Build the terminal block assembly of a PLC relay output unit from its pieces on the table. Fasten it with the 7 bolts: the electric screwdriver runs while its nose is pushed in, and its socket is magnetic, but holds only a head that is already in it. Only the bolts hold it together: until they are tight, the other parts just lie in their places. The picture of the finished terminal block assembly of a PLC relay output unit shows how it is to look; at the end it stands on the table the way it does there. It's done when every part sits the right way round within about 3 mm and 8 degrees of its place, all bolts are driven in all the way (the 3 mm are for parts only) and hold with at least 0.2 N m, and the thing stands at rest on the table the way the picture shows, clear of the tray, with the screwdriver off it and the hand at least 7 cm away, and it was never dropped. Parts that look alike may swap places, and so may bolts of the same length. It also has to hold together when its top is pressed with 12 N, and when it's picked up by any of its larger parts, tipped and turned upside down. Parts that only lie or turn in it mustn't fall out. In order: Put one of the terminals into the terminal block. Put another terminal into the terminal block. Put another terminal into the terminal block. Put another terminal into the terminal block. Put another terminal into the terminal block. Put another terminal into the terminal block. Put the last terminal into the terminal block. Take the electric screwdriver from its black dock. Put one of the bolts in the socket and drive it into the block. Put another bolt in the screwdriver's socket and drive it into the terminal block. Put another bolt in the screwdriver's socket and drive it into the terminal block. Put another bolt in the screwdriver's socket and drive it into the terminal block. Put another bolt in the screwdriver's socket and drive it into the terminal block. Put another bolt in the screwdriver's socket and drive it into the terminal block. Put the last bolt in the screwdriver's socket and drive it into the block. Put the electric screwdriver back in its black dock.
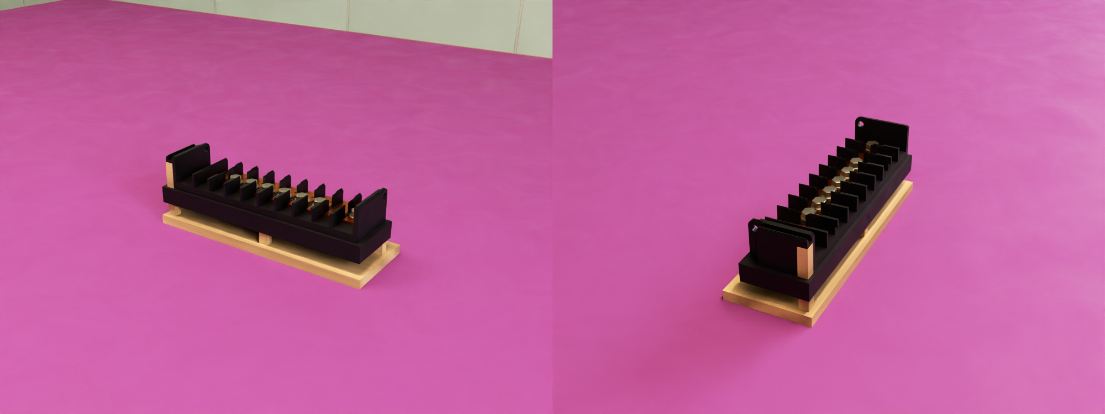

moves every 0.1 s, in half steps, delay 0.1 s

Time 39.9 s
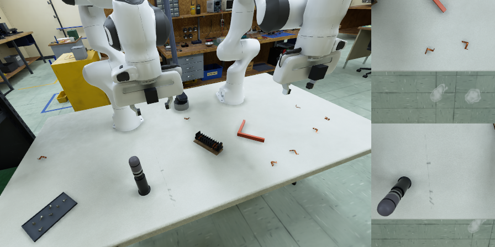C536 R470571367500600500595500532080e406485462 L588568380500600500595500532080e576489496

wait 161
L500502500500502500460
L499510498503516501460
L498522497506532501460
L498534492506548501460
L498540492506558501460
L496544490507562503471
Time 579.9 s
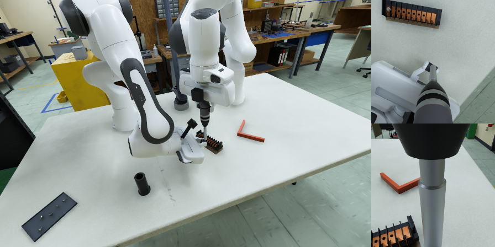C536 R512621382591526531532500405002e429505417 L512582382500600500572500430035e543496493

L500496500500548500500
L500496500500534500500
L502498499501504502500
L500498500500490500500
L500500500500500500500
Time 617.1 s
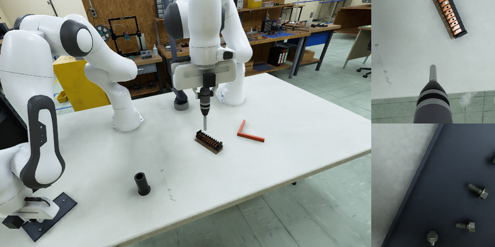C536 R363647321500600498600500494010e397518398 L512569382500600499597500523035e536497499

R500508500
R501506502
R500504500
R500504500
hold
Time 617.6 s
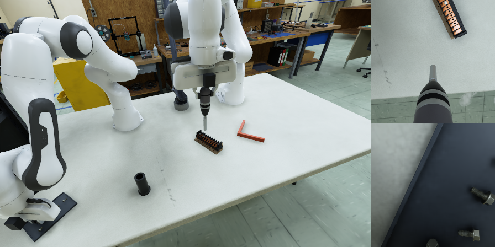C536 R362649321500600498600500494008e397519397 L512569382500600499597500523035e536497499

hold
R500500500500500500492
hold
hold
hold
hold
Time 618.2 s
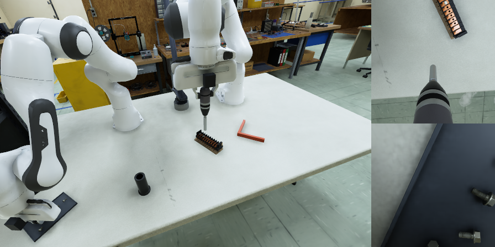C536 R362649321500600498600500494003e397519397 L512569382500600500597500523035e536498499

hold
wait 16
R500492500
R500472500
R508452502501502497500
R528446511503506493500
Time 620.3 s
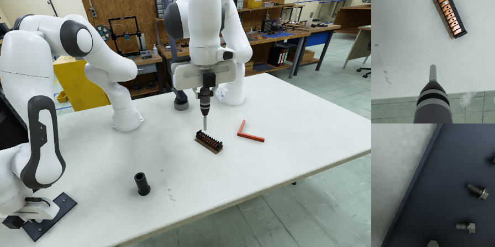C536 R363644321501600498600499493003e398515400 L512569382500600500597500523035e536498499

R550450521507512489500
R574456529508518483500
R588458535511522479500
R594462538514522477500
R597466539516522476500
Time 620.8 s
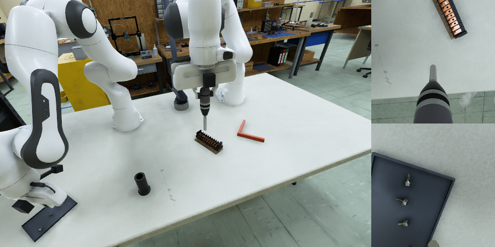C536 R385631330518598505595484474003e401504411 L512569382500600500597500523035e536498499

R598470541516522476500
R598472541516522476500
R598474541516520476500
R599478542518520475500
R598480541520520476500
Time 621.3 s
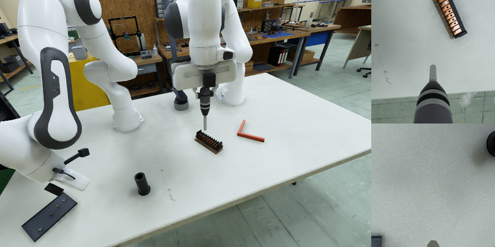C536 R408625340538592512584471454003e404498420 L512569382500600500597500523035e536498499

R598482541521520477500
R600482540521518477500
R601484541521518477500
R601486541524518478500
R599488542524518478500
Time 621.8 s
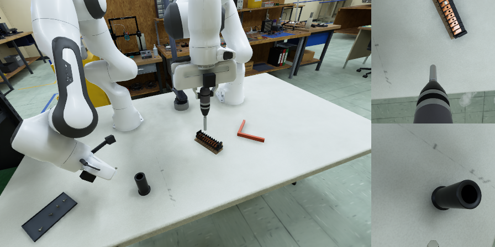C536 R434621351558579520568467434003e407495424 L512569382500600500597500523035e536498499

R601490541524516478500
R601492541524516478500
R599494542527516479500
R599494542527516479500
R601498541528514480500 L500504500
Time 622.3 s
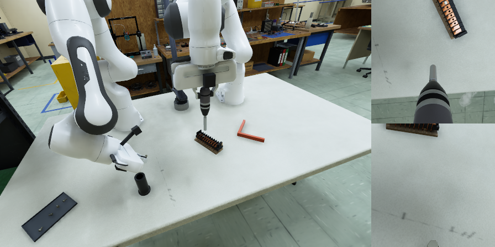C536 R464618363576559527549475417003e411496424 L512569382500600499597500523035e536498499

R601502541528514480500 L500508500
R598506541528512480500 L500512500
R598508541528512480500 L500512500
R598512541529512482500 L500512500
R597514539527512483500 L499510498
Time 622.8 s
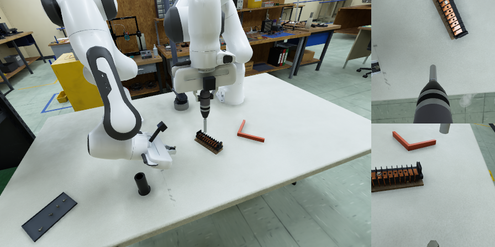C536 R490620373587538531537491407003e417500419 L512573382500600500597500523035e535498498

R590514536524510485500 L499510498
R581510532519508488500 L500510500
R570504525512504493500 L501512502
R558500518 L500512500e502500496
R547498516 L500512500
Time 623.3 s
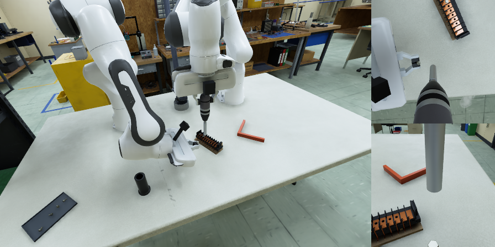C536 R509621380591528531532500405003e424505414 L512576382500600500597500523035e534499498

R537498515 L502508499
R520500506
hold
hold
R500500500502500499500
hold
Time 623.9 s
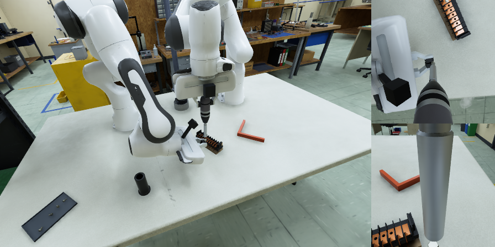C536 R513621382591528531532500405003e426506414 L513577382500600499597500523035e534499498

hold
hold
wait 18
L500504500
L500512500
L500518500
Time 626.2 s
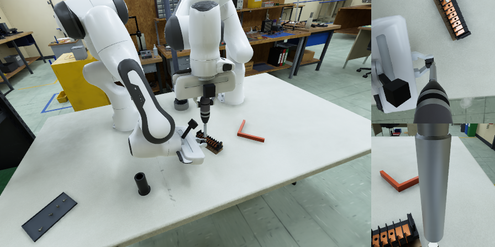C536 R513621382591528531532500405003e426506414 L512579382500600500597500523035e533499497

L500514500
R500498500 L501510502
L501506502
L500504500
hold
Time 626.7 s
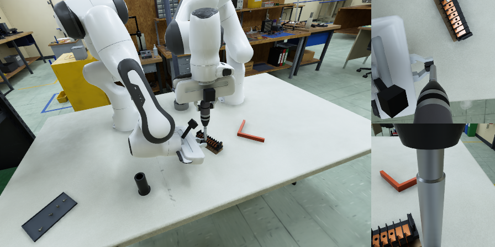C536 R512621382591528531532500405003e426506414 L513581382500600500597500523035e532500497

hold
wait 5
L502500499500508500500
L502500499500516500500
L502502499500522500500
L501502502500524500500
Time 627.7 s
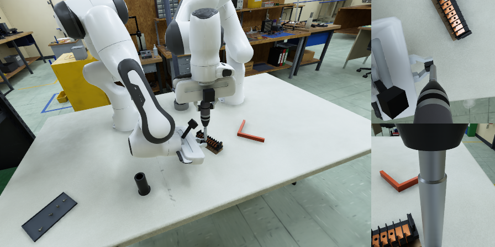C536 R513621382591528531532500405003e426506414 L513581382500600500599500515035e533500497

L501500502499528498500
L498500501500532500500
L499500498500534500500
L499500498500534500500
L500500500500538500500
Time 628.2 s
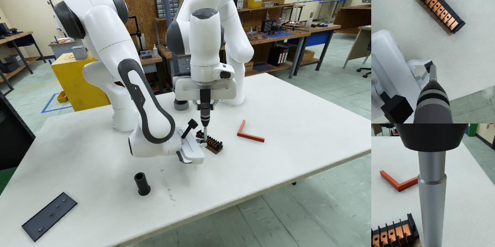C536 R512621382591528531532500405002e426506414 L513582382500600500599500486035e535499496

L502500499500540500500
L502500499500542500500e517492494
L502500499500544500500
L500500500498548501500
L500500500500548500500
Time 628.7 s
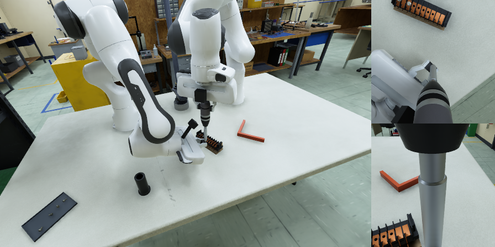C536 R513621382591528531532500405002e426506414 L513582382500600500585500448035e539497495

L499498498500548500500
L499498498500550500500
L499498498498548501500
L499498498498542501500
L500500500498516501500
